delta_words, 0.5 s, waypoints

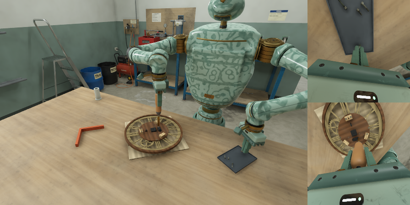R 20 387 703, 0 100 0, -14 0 99, 34. L 411 550 537, 0 100 -1, -14 1 99, 2. Base. Camera 578, -1 49 87, 100 1 0

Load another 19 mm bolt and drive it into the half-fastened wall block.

R right 1 up 11 away 1 tipaway 0 close 10 L up 4 close 2 B500500500
